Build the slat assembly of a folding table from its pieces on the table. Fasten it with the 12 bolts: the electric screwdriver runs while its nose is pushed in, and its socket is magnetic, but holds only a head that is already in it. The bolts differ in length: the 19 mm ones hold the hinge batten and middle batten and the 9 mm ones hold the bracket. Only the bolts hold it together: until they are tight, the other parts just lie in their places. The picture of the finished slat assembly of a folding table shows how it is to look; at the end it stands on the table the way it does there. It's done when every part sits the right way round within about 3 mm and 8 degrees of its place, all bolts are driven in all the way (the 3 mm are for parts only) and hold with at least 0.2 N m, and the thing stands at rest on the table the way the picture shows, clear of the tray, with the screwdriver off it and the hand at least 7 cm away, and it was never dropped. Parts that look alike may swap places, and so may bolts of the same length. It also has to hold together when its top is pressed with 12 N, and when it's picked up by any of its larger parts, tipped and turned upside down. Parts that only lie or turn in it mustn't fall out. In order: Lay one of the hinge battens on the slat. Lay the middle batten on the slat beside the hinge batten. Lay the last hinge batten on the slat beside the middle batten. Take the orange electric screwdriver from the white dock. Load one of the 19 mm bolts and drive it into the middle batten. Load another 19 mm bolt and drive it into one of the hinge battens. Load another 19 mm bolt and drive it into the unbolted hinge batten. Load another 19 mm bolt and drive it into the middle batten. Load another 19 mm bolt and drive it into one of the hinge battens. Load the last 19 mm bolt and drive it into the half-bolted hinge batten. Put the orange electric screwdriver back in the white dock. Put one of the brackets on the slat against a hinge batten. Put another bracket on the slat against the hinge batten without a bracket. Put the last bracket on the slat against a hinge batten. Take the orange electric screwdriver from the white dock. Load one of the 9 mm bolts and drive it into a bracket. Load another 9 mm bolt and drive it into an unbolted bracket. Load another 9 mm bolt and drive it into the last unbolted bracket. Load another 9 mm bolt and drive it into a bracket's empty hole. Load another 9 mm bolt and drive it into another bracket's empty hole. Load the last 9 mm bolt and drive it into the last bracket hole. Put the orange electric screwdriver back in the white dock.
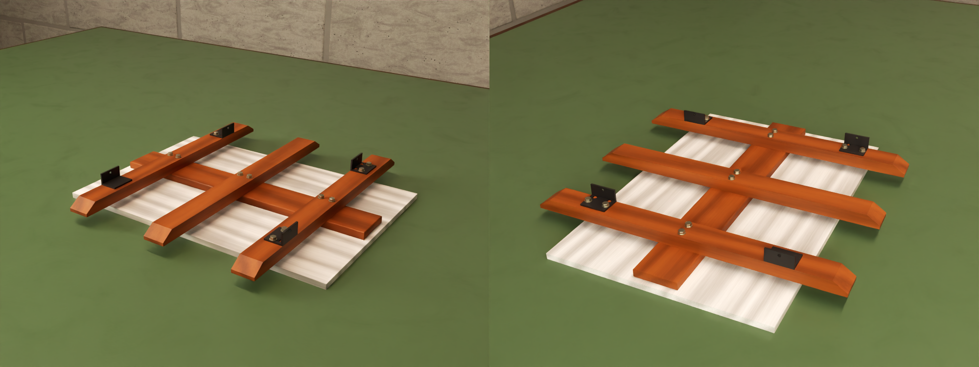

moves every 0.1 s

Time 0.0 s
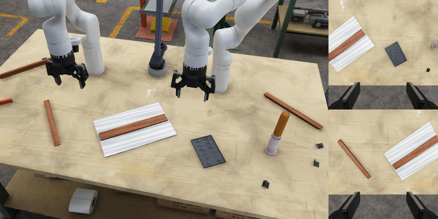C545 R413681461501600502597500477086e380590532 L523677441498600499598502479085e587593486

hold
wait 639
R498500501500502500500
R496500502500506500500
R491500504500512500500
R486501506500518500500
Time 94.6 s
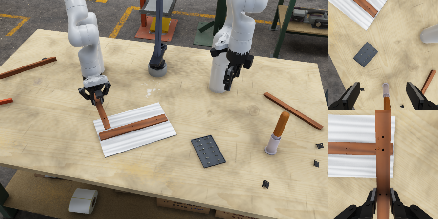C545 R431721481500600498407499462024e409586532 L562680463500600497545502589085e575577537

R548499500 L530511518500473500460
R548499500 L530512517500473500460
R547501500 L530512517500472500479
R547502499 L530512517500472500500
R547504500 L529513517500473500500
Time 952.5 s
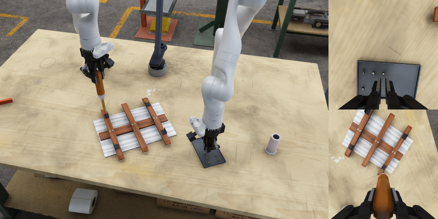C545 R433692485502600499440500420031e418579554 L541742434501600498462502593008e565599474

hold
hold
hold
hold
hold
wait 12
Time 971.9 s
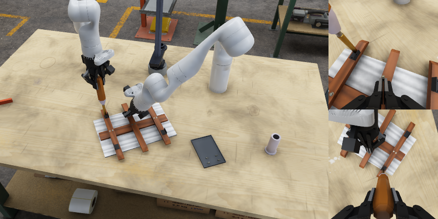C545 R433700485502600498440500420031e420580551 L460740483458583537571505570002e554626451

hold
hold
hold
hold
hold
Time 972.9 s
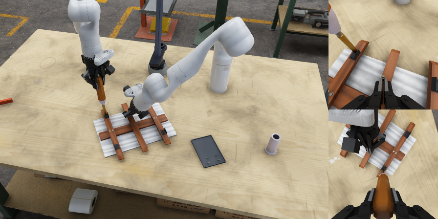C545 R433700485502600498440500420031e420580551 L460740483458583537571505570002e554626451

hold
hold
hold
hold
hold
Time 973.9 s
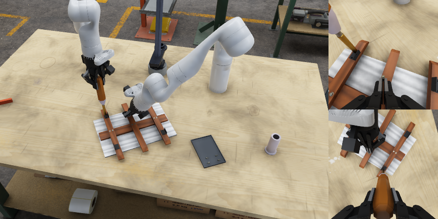C545 R433700485502600498440500420031e420580551 L460740483458583537571505570002e554626451

hold
hold
hold
hold
hold
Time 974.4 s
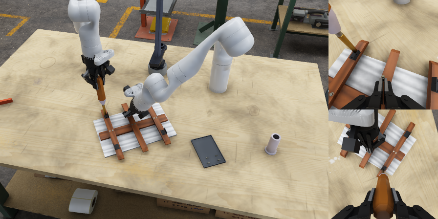C545 R433700485502600498440500420031e420580551 L460740483458583537571505570002e554626451

hold
hold
hold
hold
hold
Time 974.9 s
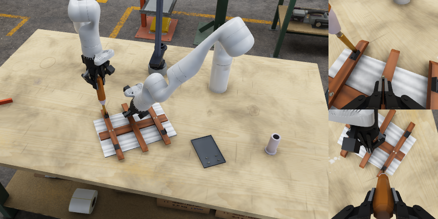C545 R433700485502600498440500420031e420580551 L460740483458583537571505570002e554626451

hold
hold
hold
hold
hold
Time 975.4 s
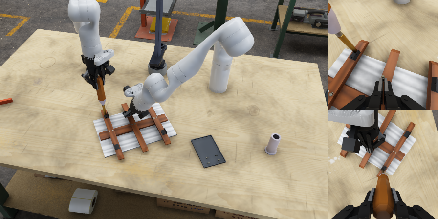C545 R433700485502600498440500420031e420580551 L460740483458583537571505570002e554626451

hold
hold
hold
hold
hold
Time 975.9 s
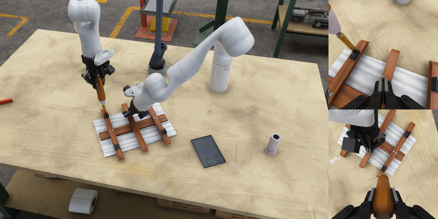C545 R433700485502600498440500420031e420580551 L460740483458583537571505570002e554626451

hold
hold
hold
hold
hold
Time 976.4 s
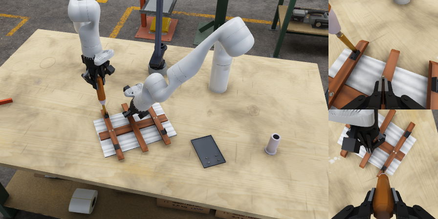C545 R433700485502600498440500420031e420580551 L460740483458583537571505570002e554626451

hold
hold
hold
hold
hold
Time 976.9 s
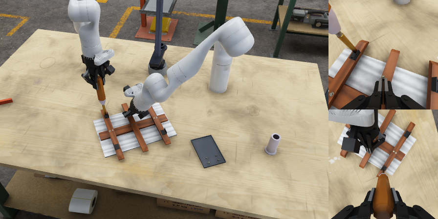C545 R433700485502600498440500420031e420580551 L460740483458583537571505570002e554626451

hold
hold
hold
hold
hold
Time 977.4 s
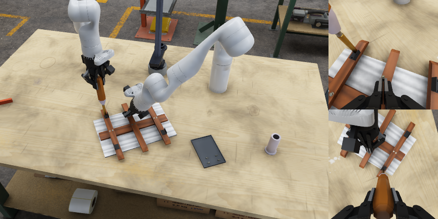C545 R433700485502600498440500420031e420580551 L460740483458583537571505570002e554626451

hold
hold
hold
hold
hold
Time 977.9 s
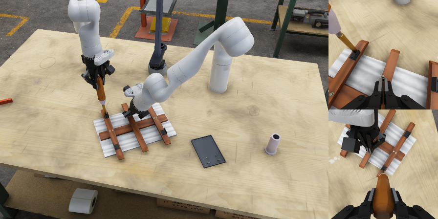C545 R433700485502600498440500420031e420580551 L460740483458583537571505570002e554626451

hold
hold
hold
hold
hold
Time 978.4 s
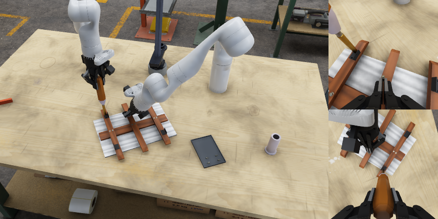C545 R433700485502600498440500420031e420580551 L460740483458583537571505570002e554626451

hold
hold
hold
R500503501
R500502501
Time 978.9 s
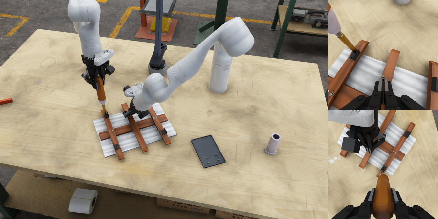C545 R433700485502600498440500420031e420580551 L460740483458583537571505570002e554626451

R500498501
R500492501
R499485505500499499500
R499475511500498497500
R500472521498496494500 L500502500
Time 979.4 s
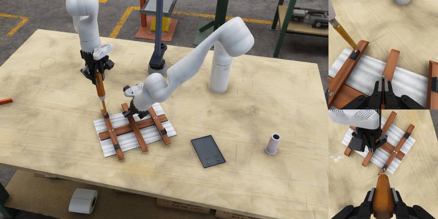C545 R433694488504600498441501419031e417579556 L460740483458583537571505570002e554626451

R501472533497493492500 L500500500
R505473540496492490500 L502496500500499500500
R513475542496492489500 L504489500
R522477541496491489500 L509481500500498500500
R530480537496491489500 L518477501502496500500
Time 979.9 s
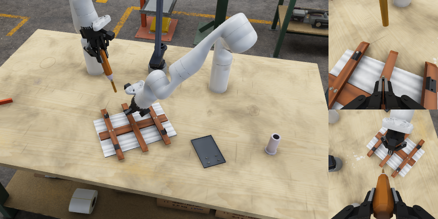C545 R438681508522597492454504411031e402577584 L462736483457583537570505571002e557622453

R537484529496491489500 L527478501503494500500
R544489522495491489500 L535481502504493500500
R548494513494492488500 L541486504505493500500
R550498504494492488500 L545491504505493500500
R550502494493492489500 L546495503505493500500
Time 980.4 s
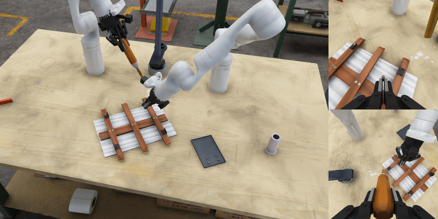C545 R461676518543589488469502405031e395579593 L481727484453580536560500580002e579614459

R548507484493492489500 L546498503505493500500
R540509479493493490500 L541500503505493500500
R528509478494495491500 L532500503504495500500
R521508480495496493500 L526500502503496500500
R518508480496497494500 L525501502502497500500
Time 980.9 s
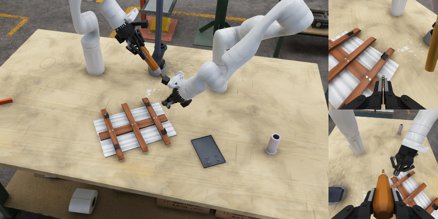C545 R480681509558580485481495402031e403577580 L501726485448578536551494586002e600614465

R518510480496497495500 L528501502503496500500
R517512480496497495500 L531500503504495500500
R516513480496498495500 L534500503504494500500
R514513484 L535500505504495500500
R511513490499500498500 L534500504504495500500
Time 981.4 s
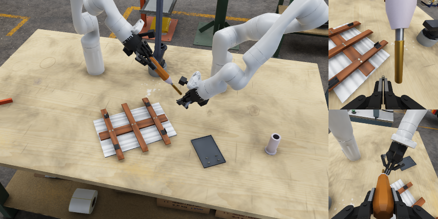C545 R490687500565574483485491402031e413577567 L518726486444575535543489590002e618615475

R508509495499500499500 L526500503503496500500
R503505497 L517500501502497500500
L508499501
R500500499
hold
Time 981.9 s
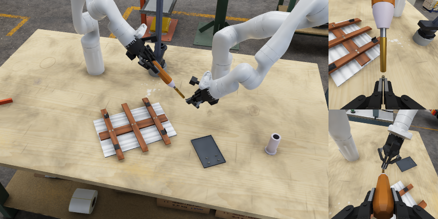C545 R492690498565574483485490402031e415577563 L527726487442574535538486591002e625615481

R500499499500500499500
L500500500
hold
hold
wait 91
R500500500
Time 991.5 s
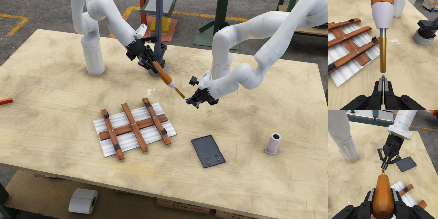C545 R492690498566573483485490402031e415577563 L527726487443574535539486591002e625615481

R501501500
R502502500
R503501499
R503501499
R503501499
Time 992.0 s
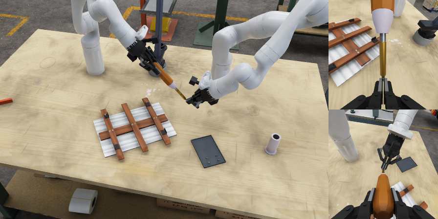C545 R493691498566573483485490402031e416578562 L527726487443574535539486591002e625615481

R503502499
R503502499 L500500500500500500507
R503502499
R503502500
R504502500
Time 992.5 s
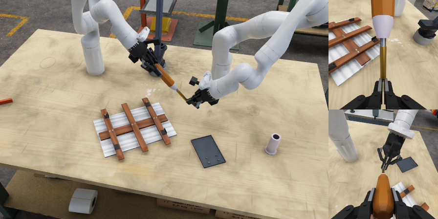C545 R494693497566574483485490402031e418578560 L527726487443574535538486591002e625615481

R503502500
R503502500
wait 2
R501500500 L498498501
R500499500
R499499501
